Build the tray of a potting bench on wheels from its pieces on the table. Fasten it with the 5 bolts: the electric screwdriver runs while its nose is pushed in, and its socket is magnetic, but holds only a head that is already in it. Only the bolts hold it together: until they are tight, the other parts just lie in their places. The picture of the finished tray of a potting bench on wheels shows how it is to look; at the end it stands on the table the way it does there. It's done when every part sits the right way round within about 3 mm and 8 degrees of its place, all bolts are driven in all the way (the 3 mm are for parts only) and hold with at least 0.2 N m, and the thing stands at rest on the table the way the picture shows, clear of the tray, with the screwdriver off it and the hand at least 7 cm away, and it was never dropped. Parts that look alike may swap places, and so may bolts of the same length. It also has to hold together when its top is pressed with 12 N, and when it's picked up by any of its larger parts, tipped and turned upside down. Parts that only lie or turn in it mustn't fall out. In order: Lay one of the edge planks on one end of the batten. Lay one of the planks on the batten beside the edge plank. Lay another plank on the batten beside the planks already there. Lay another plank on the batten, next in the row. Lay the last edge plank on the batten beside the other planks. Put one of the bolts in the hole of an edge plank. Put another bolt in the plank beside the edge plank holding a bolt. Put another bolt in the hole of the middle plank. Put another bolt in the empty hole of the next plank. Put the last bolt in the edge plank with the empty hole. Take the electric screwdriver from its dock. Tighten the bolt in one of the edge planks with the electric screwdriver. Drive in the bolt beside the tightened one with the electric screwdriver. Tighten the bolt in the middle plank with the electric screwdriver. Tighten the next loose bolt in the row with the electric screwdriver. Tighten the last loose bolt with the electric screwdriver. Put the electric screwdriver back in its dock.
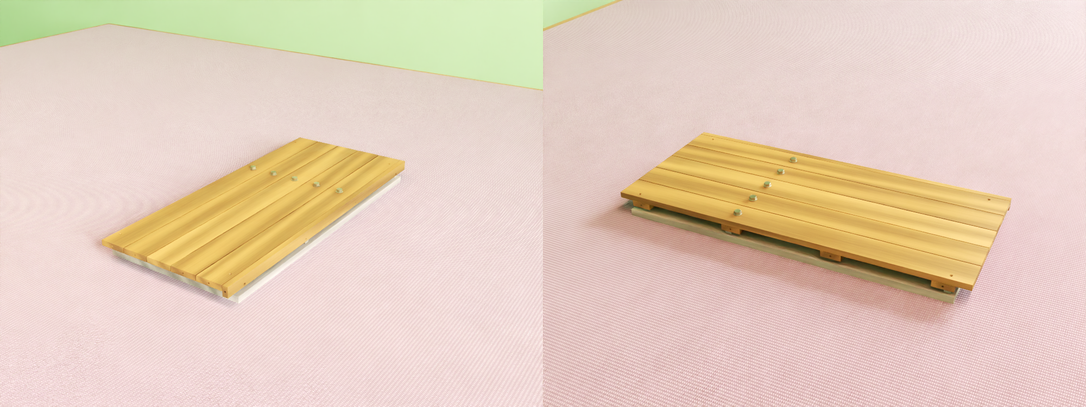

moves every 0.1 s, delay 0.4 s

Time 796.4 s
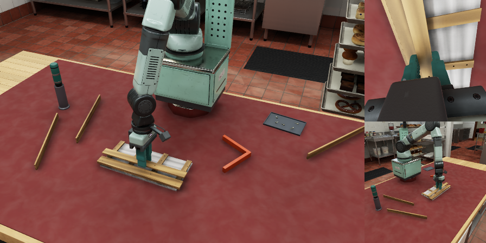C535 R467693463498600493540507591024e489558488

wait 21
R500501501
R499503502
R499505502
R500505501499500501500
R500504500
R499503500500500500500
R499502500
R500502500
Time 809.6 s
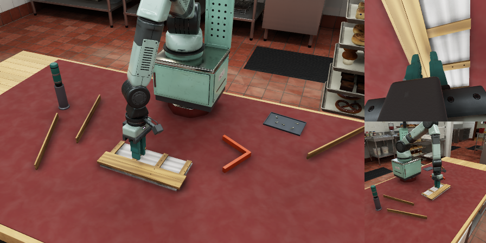C535 R458684468496600493551508585018e486551494

R457498533501518500500
R460500535500518500500
R461500537500519500500
R463500539500519500500
R466500540500518500500
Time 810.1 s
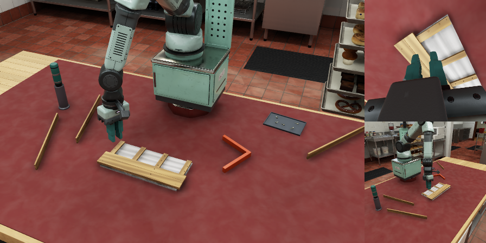C535 R437681484494600495577507564018e473548500

R468501543500518500500
R471501543500518500500
R473500545501518500500
R474500547501518500500
R477502547500518500500e478504517
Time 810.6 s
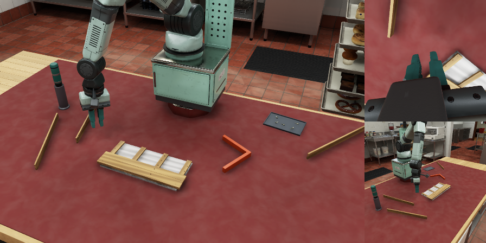C535 R418681504493600497593507535018e458549508

R480504547500518501500
R485510541500516500500
R491518529500512500500
R495521516500507500500
R498519508
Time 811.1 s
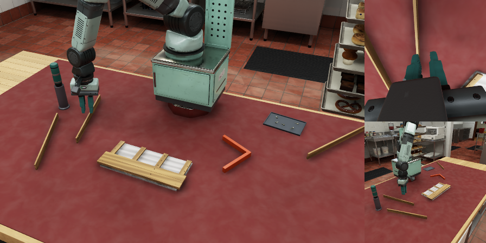C535 R405682530492600500600508500018e446550517

R499512501
R500506500
hold
hold
hold
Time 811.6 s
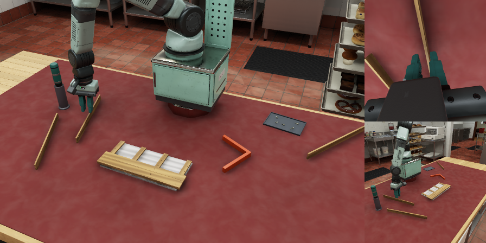C535 R403690536493600500599507491018e436556523

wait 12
R500501500
R501503500
R501505500
R501506500
R500506500
R500506500
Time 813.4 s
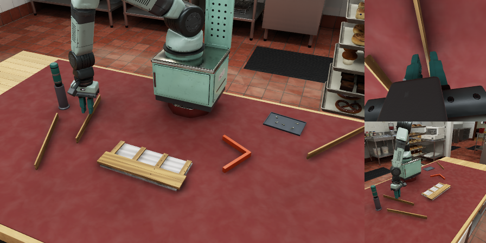C535 R403691536493600500599507492018e435557524

R500506500
R501506500
R502505500
R503504500
R505503500
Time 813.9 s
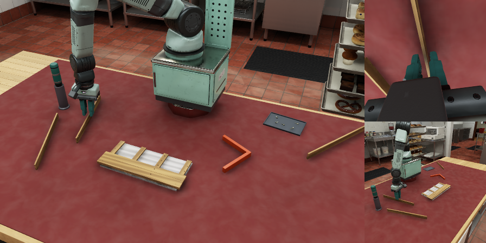C535 R403694536493600500599507491018e433559526

R506502499
R505502499
R504503500500500500505
R502504500
R501504500500500500511
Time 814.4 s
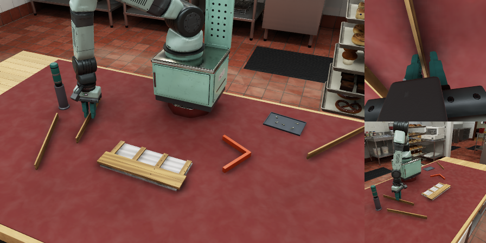C535 R405696536493600500599507492018e430559529

R500505499e498504498
R500505499500500500506
R500504500e501505492
R500503501
R500503500
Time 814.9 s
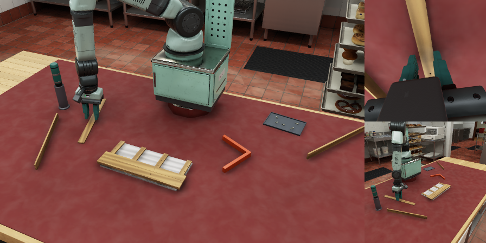C535 R406698536493600500599507492029e428560532

R500503500
R500503500
R500503500
R500500500
hold
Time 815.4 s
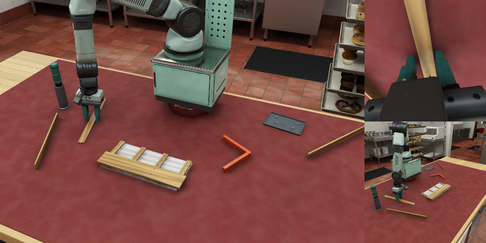C535 R406700536493600500599508492035e428562529

hold
hold
hold
hold
hold
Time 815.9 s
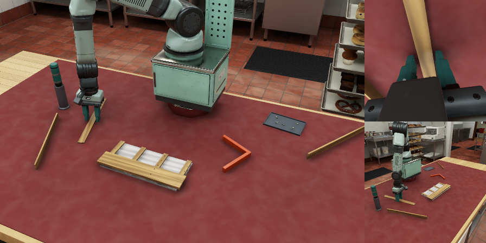C535 R406700536492600500599508492035e428562529

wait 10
R500500500500500500497
hold
hold
R500500500500500500497
hold
R500500500500500500497
hold
R500500500500500500497
